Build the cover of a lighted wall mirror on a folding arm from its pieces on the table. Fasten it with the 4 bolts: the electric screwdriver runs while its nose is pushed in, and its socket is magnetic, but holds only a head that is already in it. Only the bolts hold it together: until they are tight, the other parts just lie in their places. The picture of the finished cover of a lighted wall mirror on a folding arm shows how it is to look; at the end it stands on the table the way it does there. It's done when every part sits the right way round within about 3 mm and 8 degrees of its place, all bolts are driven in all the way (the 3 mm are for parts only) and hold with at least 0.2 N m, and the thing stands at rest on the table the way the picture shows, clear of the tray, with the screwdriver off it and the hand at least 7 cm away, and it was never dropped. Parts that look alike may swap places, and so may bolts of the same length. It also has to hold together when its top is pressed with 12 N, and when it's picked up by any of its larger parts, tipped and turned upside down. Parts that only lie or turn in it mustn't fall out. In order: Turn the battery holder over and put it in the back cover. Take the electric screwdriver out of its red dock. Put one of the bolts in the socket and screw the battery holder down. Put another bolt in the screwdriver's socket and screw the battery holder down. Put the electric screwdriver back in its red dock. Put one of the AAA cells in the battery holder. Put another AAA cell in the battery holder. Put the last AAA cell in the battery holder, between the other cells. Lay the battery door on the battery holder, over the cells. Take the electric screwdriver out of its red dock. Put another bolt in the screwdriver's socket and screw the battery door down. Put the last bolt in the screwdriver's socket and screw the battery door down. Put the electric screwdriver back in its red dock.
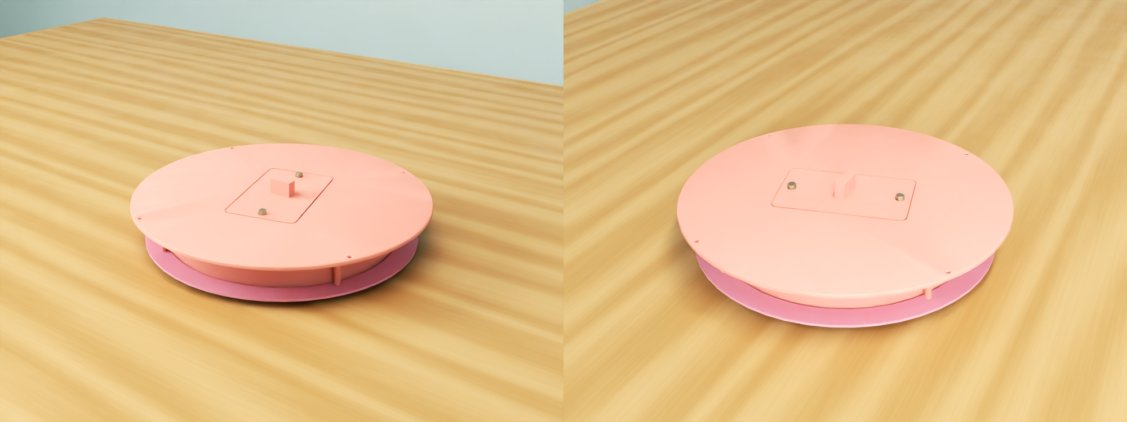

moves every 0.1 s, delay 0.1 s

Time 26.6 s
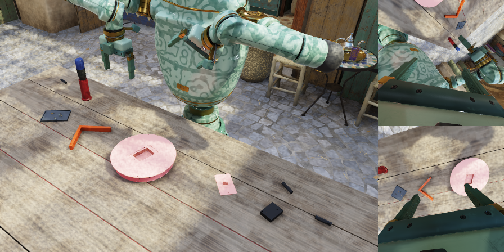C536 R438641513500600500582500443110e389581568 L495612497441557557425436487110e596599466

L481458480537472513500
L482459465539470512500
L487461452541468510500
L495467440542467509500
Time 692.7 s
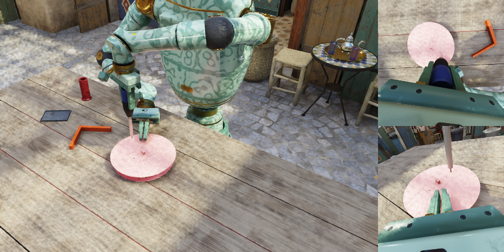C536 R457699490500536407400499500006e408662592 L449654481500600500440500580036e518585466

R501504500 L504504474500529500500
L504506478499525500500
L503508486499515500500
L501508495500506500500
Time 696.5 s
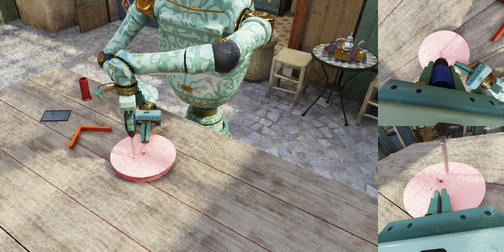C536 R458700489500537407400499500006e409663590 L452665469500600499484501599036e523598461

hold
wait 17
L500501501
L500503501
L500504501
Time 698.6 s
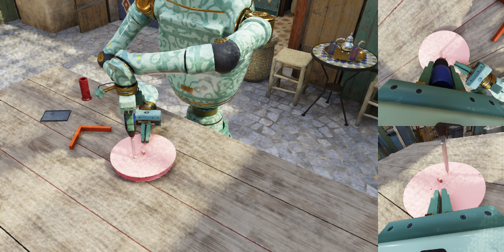C536 R458700489500537407400499500006e409663590 L452666469500600499484501599036e523599461

R500500500500500500500 L500499500
hold
hold
hold
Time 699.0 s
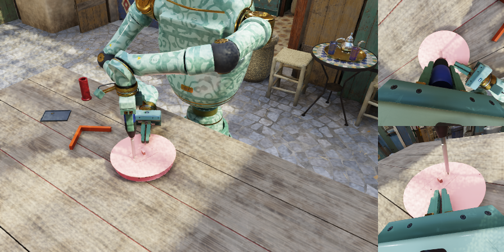C536 R458700489500537407400499500006e409663590 L452666469500600499484501599036e523599461

L501498501
hold
hold
hold
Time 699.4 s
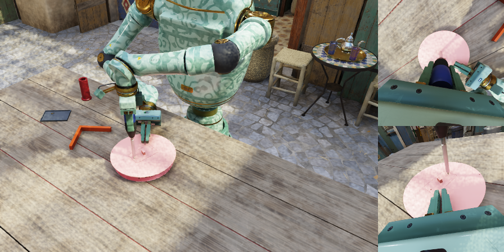C536 R458700489500537407400499500006e409663590 L452666469500600499484501599036e523599461

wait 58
L500499500
L500500500
hold
L500500501
L500500501
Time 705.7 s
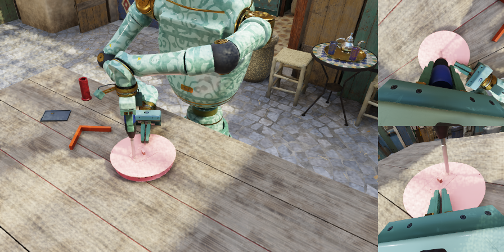C536 R458700489500537407400499500006e409663590 L452666469500600499484501599036e523599461

hold
L500500500
hold
L500500500
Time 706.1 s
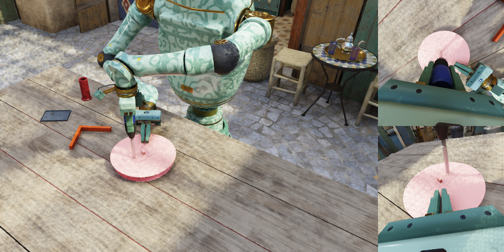C536 R458700489500537407400499500006e409663590 L452667469500600499484501599036e522599461

L501500501
L501500501
hold
hold
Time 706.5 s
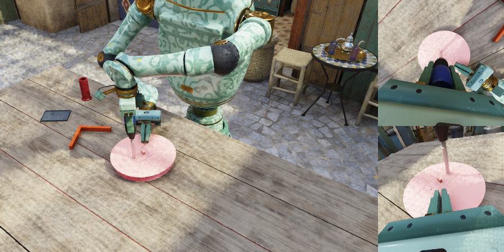C536 R458700489500537407400499500006e409663590 L452667469500600499484501599036e522599461

L500500500
hold
hold
hold
Le502508499
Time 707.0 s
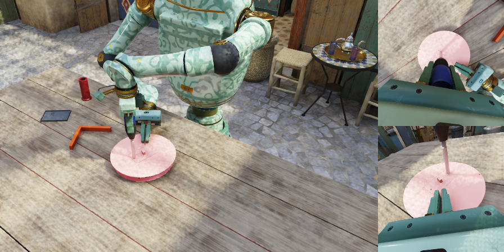C536 R458700489500537407400499500006e409663590 L452667469500600499484501599036e522600461

hold
hold
hold
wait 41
L501501501
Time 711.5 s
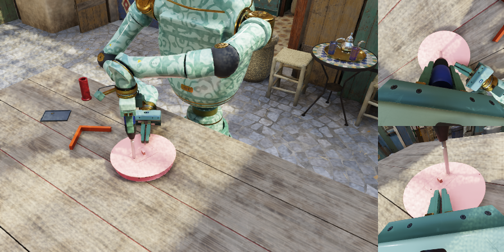C536 R458700489500537407400499500006e409663590 L452667469500600499484501599036e523602461

L501502501
L500503500
L500503500
hold
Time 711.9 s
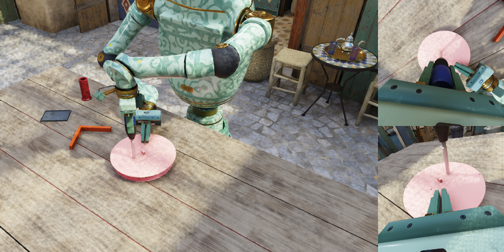C536 R458700489500537407400499500006e409663590 L452668469500600499484501599036e523602461

L500503500
L500503500
hold
L501503501
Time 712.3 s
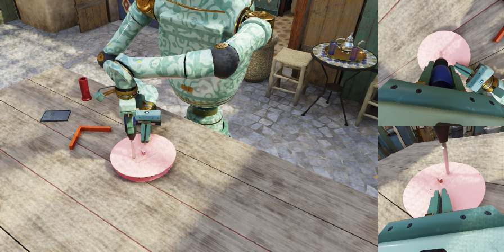C536 R458700489500537407400499500006e409663590 L452668469500600499484501599036e523602461

L501504501
hold
L500503500
hold
